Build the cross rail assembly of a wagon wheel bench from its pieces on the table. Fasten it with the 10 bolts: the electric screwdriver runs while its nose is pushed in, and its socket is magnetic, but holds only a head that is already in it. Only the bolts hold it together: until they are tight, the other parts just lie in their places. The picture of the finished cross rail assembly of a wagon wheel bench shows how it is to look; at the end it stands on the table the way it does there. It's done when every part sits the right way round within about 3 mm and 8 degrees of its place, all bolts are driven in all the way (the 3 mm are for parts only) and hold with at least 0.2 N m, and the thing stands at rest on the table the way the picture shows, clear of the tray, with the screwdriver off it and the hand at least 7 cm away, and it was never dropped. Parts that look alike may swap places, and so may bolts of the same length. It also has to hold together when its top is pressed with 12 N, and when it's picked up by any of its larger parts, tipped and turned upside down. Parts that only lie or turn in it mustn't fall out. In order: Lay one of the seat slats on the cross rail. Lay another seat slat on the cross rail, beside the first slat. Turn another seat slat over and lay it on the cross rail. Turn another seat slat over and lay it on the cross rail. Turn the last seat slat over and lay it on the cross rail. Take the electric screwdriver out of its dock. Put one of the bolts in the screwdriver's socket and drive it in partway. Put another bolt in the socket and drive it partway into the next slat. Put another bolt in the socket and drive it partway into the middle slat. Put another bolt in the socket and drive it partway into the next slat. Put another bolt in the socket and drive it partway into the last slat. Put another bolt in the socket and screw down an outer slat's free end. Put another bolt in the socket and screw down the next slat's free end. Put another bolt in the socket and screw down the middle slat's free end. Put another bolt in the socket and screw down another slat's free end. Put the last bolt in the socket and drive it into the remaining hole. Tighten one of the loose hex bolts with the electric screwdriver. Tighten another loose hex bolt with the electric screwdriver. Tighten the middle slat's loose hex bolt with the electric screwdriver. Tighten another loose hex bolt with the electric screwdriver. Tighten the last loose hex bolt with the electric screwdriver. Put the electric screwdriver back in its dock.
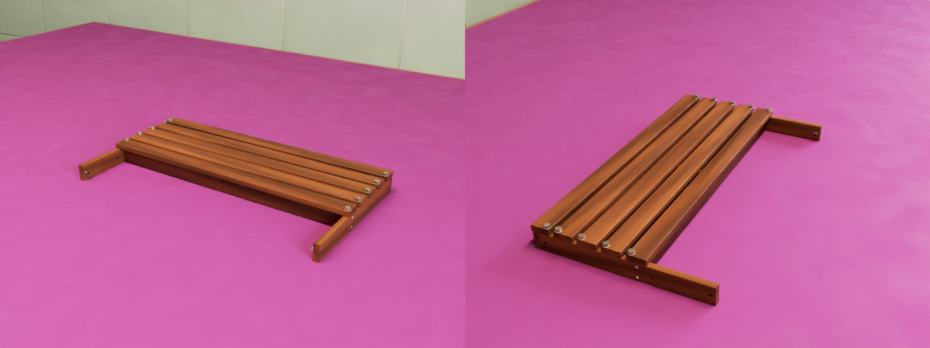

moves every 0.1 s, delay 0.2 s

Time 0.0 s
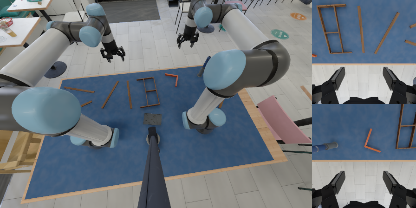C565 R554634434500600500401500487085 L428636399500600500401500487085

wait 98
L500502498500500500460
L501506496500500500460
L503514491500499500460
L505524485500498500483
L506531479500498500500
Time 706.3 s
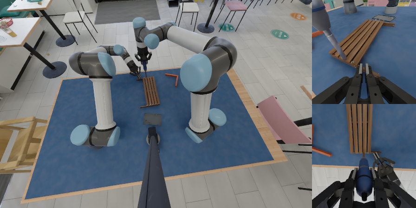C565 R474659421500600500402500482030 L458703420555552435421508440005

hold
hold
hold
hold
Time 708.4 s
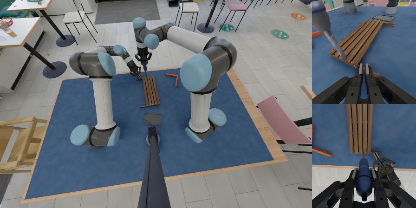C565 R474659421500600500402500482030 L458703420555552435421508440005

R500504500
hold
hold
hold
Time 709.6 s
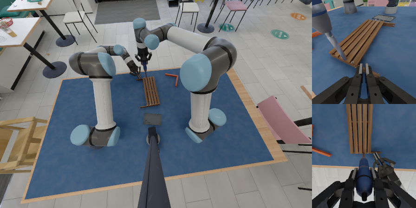C565 R474660421500600500402500482030 L458703420555552435421508440005

hold
hold
hold
R500504500
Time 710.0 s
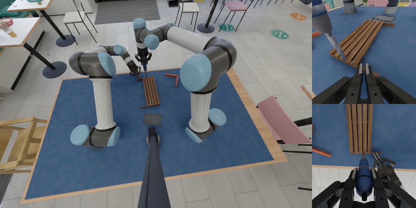C565 R474660421500600500402500482030 L458703420555552435421508440005

hold
hold
hold
hold
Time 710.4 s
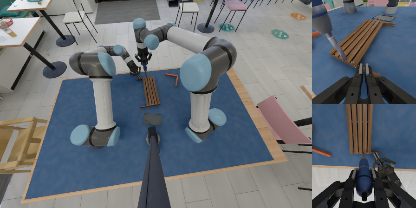C565 R474660421500600500402500482030 L458703420555552435421508440005

R500504500
hold
hold
hold
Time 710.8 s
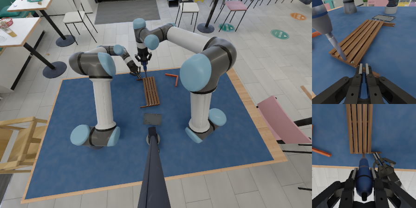C565 R474660421500600500402500482030 L458703420555552435421508440005

hold
hold
hold
hold
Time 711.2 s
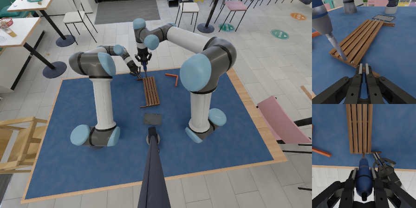C565 R474661421500600500402500482030 L458703420555552435421508440005

hold
hold
hold
hold
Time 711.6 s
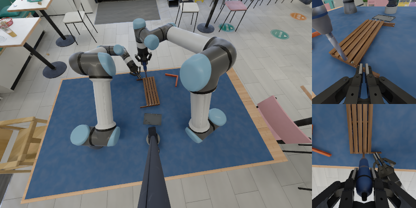C565 R474660421500600500402500482030 L458703420555552435421508440005

hold
hold
hold
hold
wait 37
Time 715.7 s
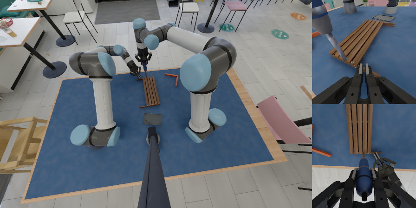C565 R474661421500600500402500482030 L458703420555552435421508440005

hold
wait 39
R500502500
R500498500
R500492500
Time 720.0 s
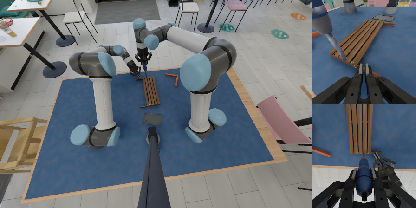C565 R474660421500600500402500482030 L458703420555552435421508440005

R499486499
R495478499
R486480497
R476484496 L499503500
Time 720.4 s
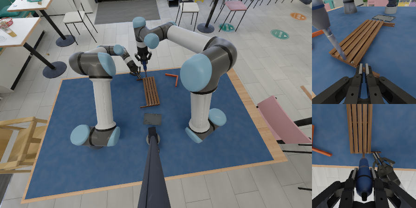C565 R473656421500600500402500482030 L458703420555552435421508440005

R468484495 L496499503
R466484494 L491495507501499501505
R471486495 L482489508501498503500
R478489496 L473486505500497506500
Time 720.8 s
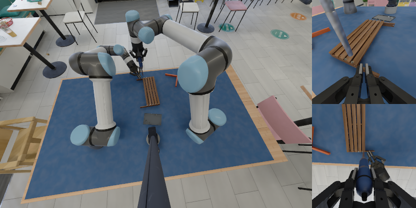C565 R462649419501600500402500482030 L457702421555553435421508440005

R485493497 L465489496500495510500
R491496499 L463495486500493512500
R496498500 L468498476500492514500
L476499468501491516500
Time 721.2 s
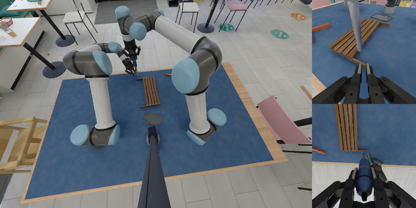C565 R454645417500600500402500482030 L444698421553559439424500435009

L487499462501490517500
L493499458501490516500
L499499454502490516500
L503499454503489515500
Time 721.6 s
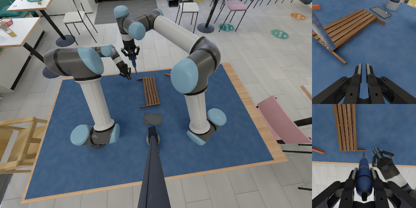C565 R453645417500600500402500482030 L435698406547570446437484424009

L507500452502489514500
L510500451502488514500
L511500452503488514500
L513499452504487514500
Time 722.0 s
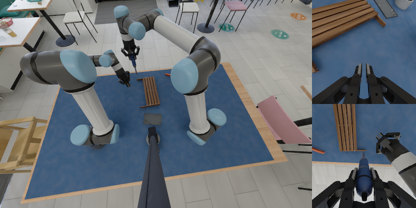C565 R453645417500600500402500482030 L437698386539581455455474415009

L515499453503487513500
L517500455503487512500
L518500455504487512500
L520499455505486512500
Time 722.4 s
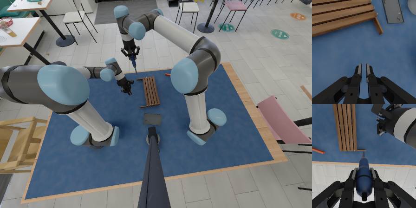C565 R453645417500600500402500482030 L443697365529589466478472407009

L522499456505486511500
L524500455505485510500
L524500456505485509500
L525500457505485509500
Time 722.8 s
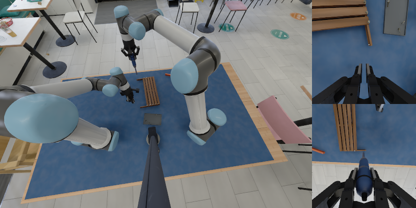C565 R453645417500600500402500482030 L452697345519596478503477403009

L526500457506485509500
L526500457506485508500
L525500459506486507500
L523503463506487506500
